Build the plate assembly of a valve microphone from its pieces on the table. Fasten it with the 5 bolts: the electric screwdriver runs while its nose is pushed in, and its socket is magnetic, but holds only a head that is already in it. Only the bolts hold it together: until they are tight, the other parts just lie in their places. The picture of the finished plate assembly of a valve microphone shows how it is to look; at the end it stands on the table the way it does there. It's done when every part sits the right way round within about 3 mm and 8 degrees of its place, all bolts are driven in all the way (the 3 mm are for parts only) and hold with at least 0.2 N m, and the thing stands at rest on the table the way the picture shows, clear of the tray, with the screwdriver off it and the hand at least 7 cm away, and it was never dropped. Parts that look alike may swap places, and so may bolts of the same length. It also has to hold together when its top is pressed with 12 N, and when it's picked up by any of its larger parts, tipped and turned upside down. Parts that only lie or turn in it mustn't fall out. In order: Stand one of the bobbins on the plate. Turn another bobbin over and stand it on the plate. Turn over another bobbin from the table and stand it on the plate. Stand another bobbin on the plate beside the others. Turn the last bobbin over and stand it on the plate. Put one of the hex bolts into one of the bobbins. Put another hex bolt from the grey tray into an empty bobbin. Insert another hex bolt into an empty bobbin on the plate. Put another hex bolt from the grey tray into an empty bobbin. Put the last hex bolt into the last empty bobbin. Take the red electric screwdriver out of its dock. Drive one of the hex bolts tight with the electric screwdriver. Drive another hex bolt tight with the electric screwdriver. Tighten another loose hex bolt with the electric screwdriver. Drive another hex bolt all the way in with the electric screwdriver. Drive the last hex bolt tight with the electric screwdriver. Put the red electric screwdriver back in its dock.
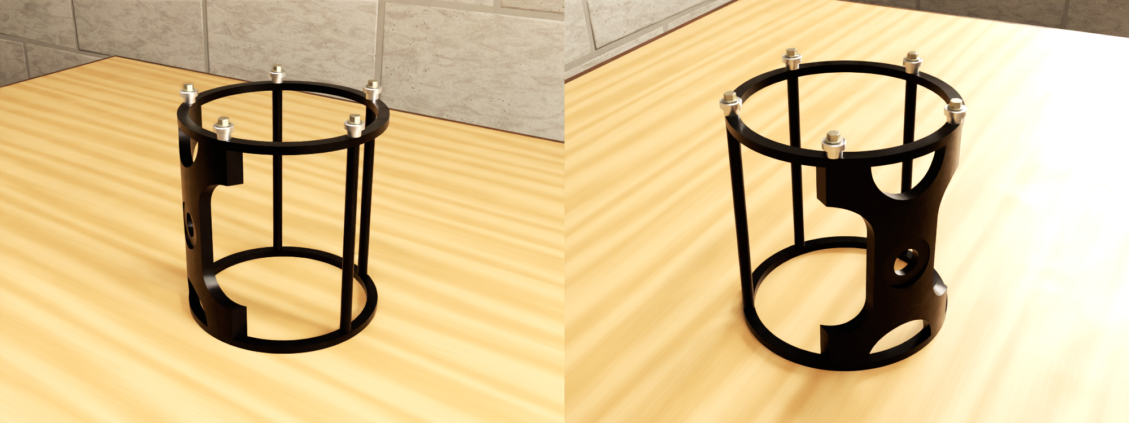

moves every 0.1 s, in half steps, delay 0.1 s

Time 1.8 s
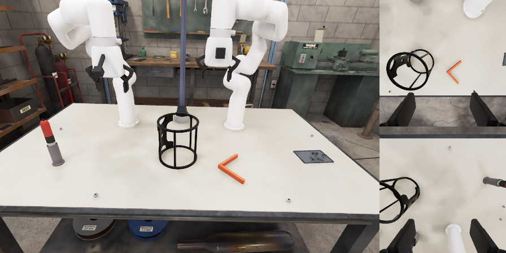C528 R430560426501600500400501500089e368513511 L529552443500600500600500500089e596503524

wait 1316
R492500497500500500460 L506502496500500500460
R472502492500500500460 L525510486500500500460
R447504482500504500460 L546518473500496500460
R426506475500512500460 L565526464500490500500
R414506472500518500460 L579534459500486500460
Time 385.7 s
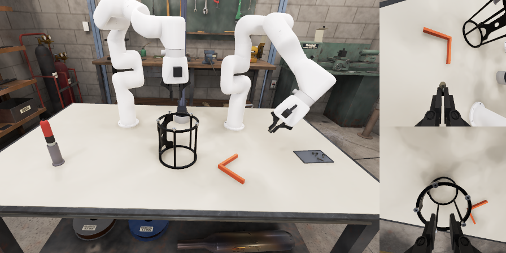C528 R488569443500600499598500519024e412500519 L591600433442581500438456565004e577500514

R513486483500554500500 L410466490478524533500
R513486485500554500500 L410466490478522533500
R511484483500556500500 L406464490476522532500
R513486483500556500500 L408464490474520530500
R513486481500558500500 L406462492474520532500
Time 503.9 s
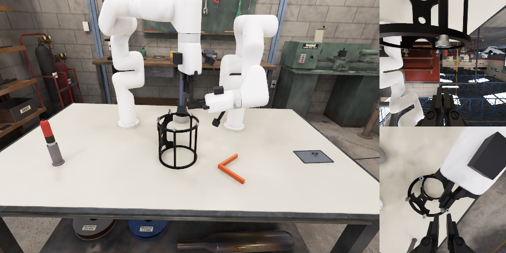C528 R501555427500600500550500413013e424504500 L503571426401516501499500400004e572500513

hold
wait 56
R500502500
R500514500
R502532500
R502536500
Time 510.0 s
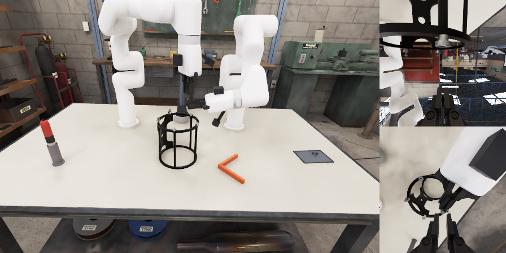C528 R501558427500600500550500413013e424504500 L504571426401516501499500400004e572500513

R502530500
R500514500
hold
R500500500
hold
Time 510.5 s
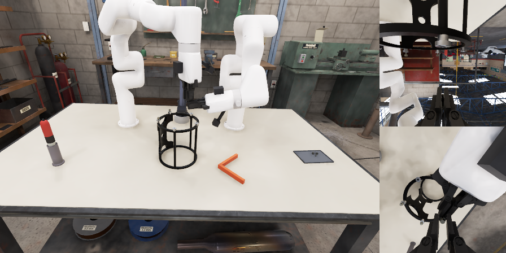C528 R501563427500600500550500413013e424504501 L504571426401516501499500400004e572500513

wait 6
R500500500500500500487
hold
hold
hold
hold
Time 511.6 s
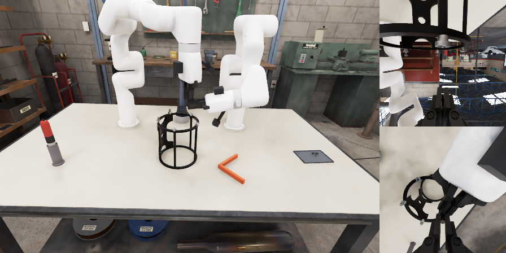C528 R501563427500600500550500413008e424504501 L504571426401516501500500400004e572500513

hold
hold
hold
hold
hold
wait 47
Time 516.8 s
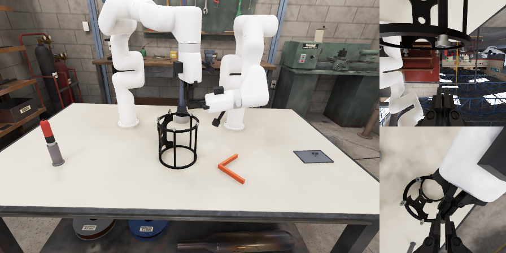C528 R501563427500600500549500413007e424504501 L504571426401516501500500400004e572500513

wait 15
L500500500500500502514
L500500500500500502505
hold
hold
L502500500500500500496
L522500500498500498500
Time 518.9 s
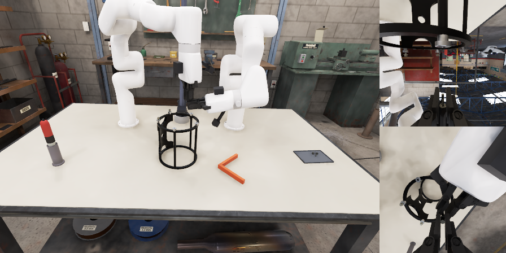C528 R501563427500600500550500413007e424504500 L504571426401515500500500400011e572500513

L546502499496500498500
L570508501488502493500
R498500498 L584516508479506487500
R487510487 L594518506471508480500
R472522472 L594522510467510478500
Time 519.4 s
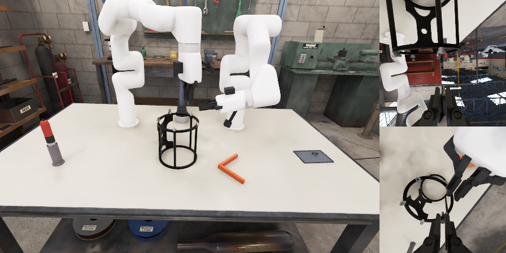C528 R501563427500600500550500413007e424504501 L517573427402520500498491400010e573500515

R457536457500500500500 L594524510465512478500
R451544451 L594528510466514476500
R459552459 L592528508464516473500
R472552472 L590528506464518473500
R487544487 L590528506464520473500
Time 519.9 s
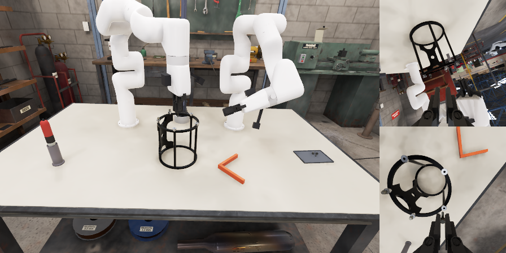C528 R491573416500600500550500413007e423504498 L543580430409541500482462409010e574500518

R492536493 L588528506466522474500
R498520498 L588528506466524474500
L584526506466526472500
L586524506466526472500
L584524508468528472500
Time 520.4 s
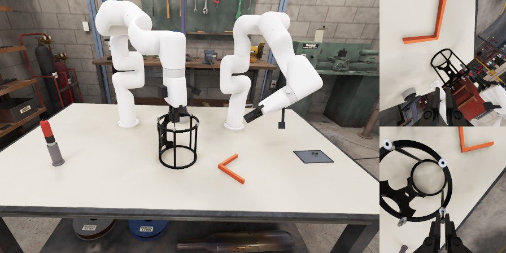C528 R489581414500600500550500413007e423504497 L567588432421562501454443432010e576500517

L582524510472530472500
L578522509474532472500
L580522507474532472500
L582524506474534472500
L580528507478536472500
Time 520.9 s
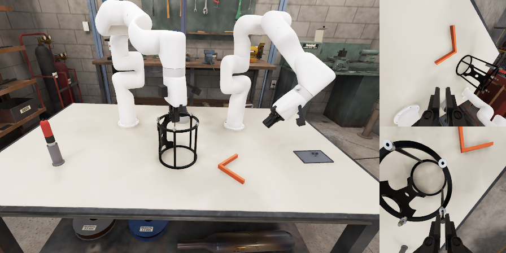C528 R489581414500600500550500413007e423504497 L589594434440580500425443466010e577500517

L582530510480536471500
L584528510480536471500
L584526508482538473500
L584526508486538473500
L588528508488538473500
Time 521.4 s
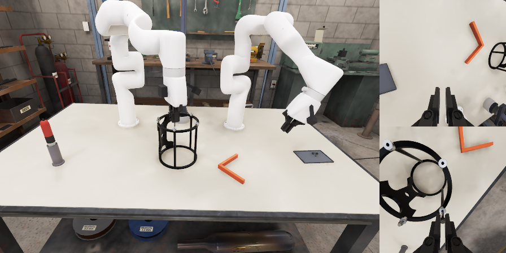C528 R489581414500600500550500413007e423504497 L612601437462592500408462506010e578500515

L588528506488536475500
L592528506490536473500
L594532506494536474500
L592536506496536476500
L588538510495532480500
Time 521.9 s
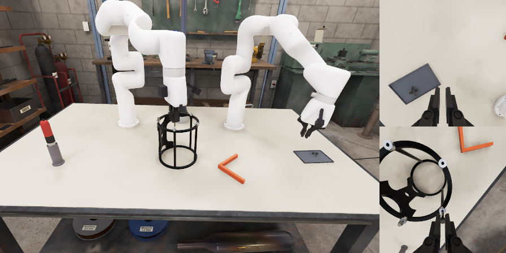C528 R489580414500600500550500413007e423504497 L637609439485599500410486542010e583501509

L584534506495528480500
L572534507499520484500
L554534506499512490500
L532534504e525510484
L512532501500502498500
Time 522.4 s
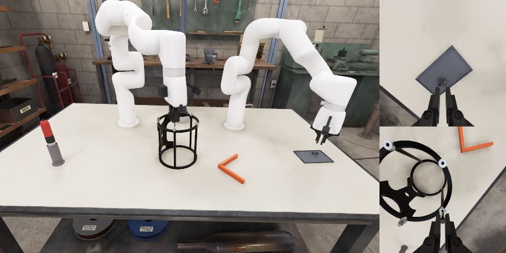C528 R489581414500600500550500413007e423504497 L657619441499600500421499561010e589504501

L502518498
hold
hold
L498500500
hold
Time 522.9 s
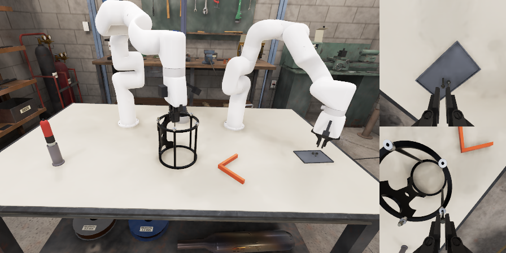C528 R489581414500600500550500413007e423504497 L659623441500600500422500562010e592505499

hold
hold
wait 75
R500504500
R498508500
R498508502
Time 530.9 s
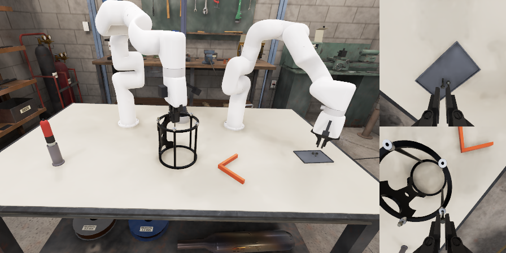C528 R489581414500600500550500413007e423504497 L659623441500600500421500562010e592505499

R498506500
R500504500
R500506500
R500506500
R500506500
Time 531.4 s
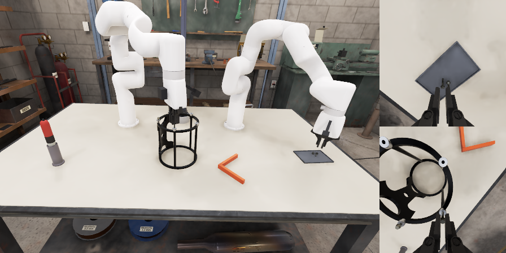C528 R489583414500600500550500413007e423504497 L659623441500600500421500562010e592505499

R500504500
R500506500
R500506500
R502506502
R502506500
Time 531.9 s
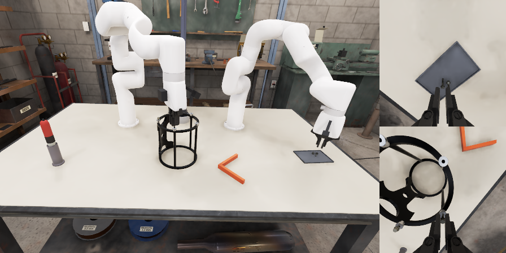C528 R489584414500600500550500413007e423505497 L659623441500600500421500562010e592505499

R502506500
R500508502
R500506502
R500506502
R500506500
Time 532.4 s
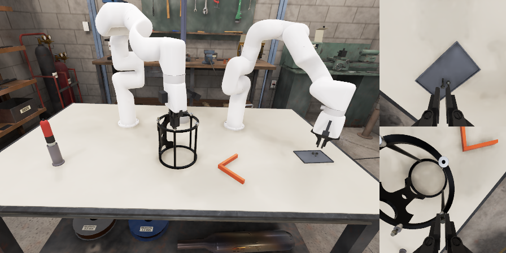C528 R489586415500600500550500413007e423505497 L659623441500600500421500562010e592505499

R500500500
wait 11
R500496500
R500494500
R498494498
R498500496
R498504496
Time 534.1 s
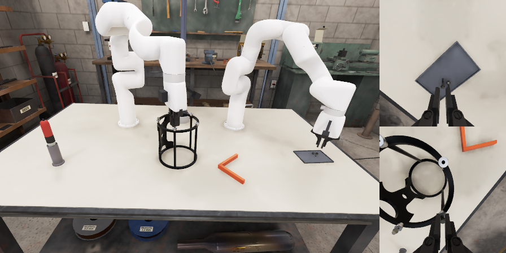C528 R489585415500600500550500413007e423505497 L659623441500600500421500562010e592505499

R500506498
R500506500
R500506500
R500506500
R500500500
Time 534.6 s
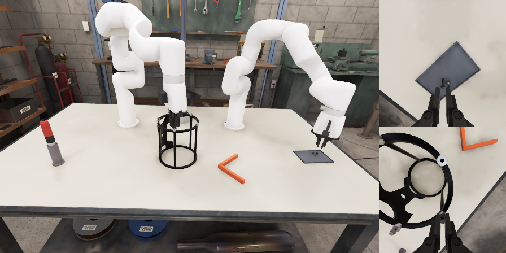C528 R489586414500600500550500413007e423505496 L659623441500600500421500562010e592505499

hold
hold
hold
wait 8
R500498500
R500496502
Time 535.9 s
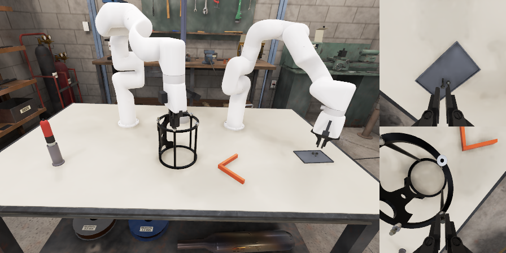C528 R489586414500600500550500413007e423505496 L659623441500600500421500562010e592505499

R500494502
R500496502
R500502502
R500504502
R500506500
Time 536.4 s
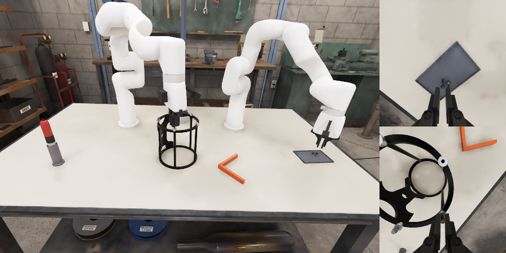C528 R489585414500600500550500413007e423505497 L659623441500600500421500562010e592505499

R500506498
R500506500
R500506500
R500500500
hold
hold
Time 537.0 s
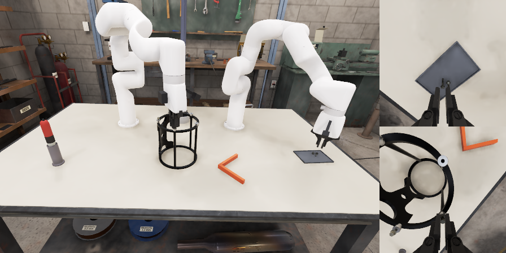C528 R489586414500600500550500413007e423505497 L659623441500600500421500562010e592505499

hold
hold
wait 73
L498504498
L494516496500502500500
L491530491
